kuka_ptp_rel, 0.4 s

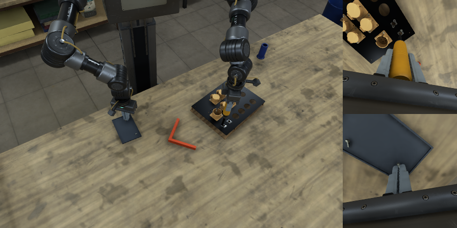R joints 84 24 -122 99 -57 -11 17, 473 -203 19, 0 0 -100, -56 -83 0, 2. L joints 100 10 -127 55 -66 28 23, 667 215 192, 0 0 -100, 91 -43 0, 30. Torso joints 763. Base. Camera 1242 -256 1047, -56 21 -80, 31 95 3

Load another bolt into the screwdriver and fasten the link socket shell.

R: PTP_REL {A1 3.32, A2 2.44, A3 2.12, A4 6.24, A5 0.65, A6 -1.55, A7 -2.65}
R: GRIP(0.3)
L: PTP_REL {A1 -0.33, A2 -0.09, A3 -0.05, A4 -0.21, A5 0.17, A6 -0.10, A7 -0.01}
L: GRIP(0.0)
